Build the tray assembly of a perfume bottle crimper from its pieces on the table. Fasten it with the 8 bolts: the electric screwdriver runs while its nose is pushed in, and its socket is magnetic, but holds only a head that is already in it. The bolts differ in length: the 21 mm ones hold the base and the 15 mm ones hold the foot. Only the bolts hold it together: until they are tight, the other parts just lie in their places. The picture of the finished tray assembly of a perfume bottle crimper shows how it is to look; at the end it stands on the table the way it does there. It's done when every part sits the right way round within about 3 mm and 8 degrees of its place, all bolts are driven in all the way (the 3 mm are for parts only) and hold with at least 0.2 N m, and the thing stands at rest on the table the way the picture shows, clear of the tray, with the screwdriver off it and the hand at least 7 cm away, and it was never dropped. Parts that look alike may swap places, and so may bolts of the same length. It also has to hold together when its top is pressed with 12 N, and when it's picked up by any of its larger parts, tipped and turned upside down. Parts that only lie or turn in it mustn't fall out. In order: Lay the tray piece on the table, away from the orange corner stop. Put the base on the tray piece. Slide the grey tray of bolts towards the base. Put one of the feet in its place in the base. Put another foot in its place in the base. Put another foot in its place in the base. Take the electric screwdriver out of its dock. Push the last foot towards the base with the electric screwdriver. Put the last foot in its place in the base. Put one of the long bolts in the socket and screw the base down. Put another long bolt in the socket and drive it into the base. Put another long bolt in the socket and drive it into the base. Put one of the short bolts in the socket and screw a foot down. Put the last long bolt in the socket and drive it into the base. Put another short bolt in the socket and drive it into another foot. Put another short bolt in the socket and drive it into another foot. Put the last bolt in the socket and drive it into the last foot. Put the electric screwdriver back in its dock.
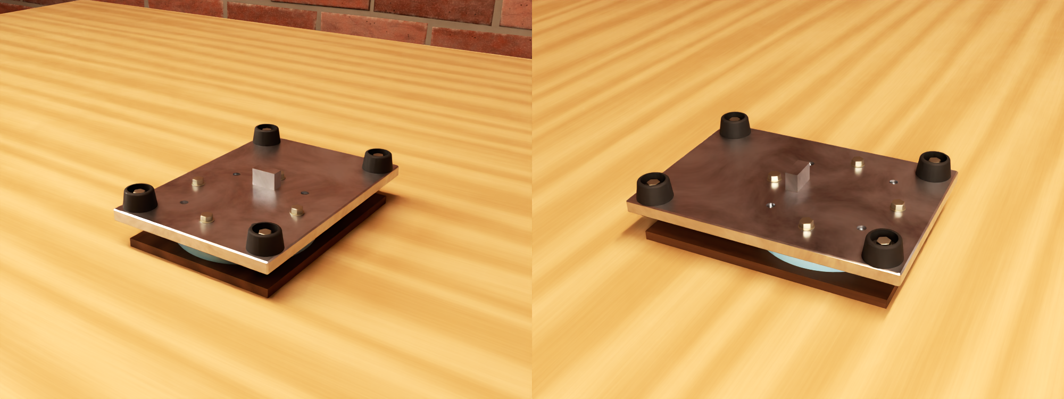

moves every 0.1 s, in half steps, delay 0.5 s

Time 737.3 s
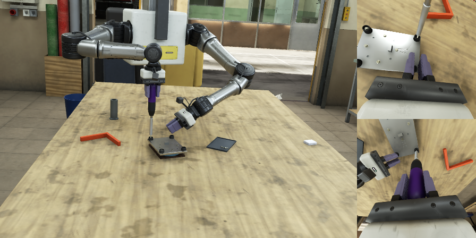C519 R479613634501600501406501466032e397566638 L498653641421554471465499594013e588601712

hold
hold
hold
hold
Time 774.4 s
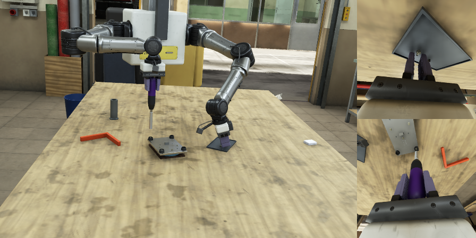C519 R479606634501600500406501465032e397562638 L564668640531595502496499600013e582575697

L500500500500500500495
hold
L500500500500500500497
hold
hold
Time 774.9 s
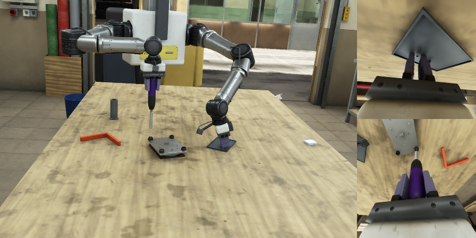C519 R479606634501600500406501465032e397562638 L564669640531595502496499600013e582576697

hold
L500500500500500500497
hold
hold
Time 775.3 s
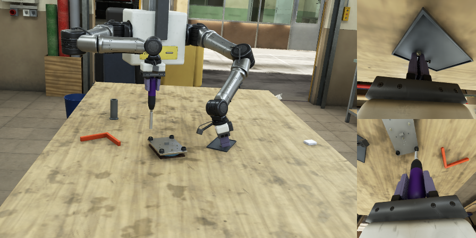C519 R479606634501600500406501465032e397562638 L564669640531595502496499600003e582576697

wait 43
R508492502 L500490500
R515486506 L500478500
R533478510 L500454500
R550472516 L496436501499498506500
R566464523 L471440507497494528500
R574458525 L443458515497488553500
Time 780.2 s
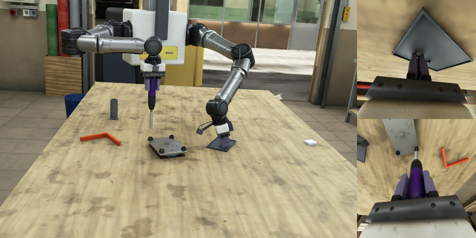C519 R479606634501600501406501465032e398562637 L564668640531595502496499600003e582575697

R578458528 L425472521496484565500
R580462528 L419476521493484570500
R580474528e582478500 L419482519488484573500
R577488529 L421488518486484573500
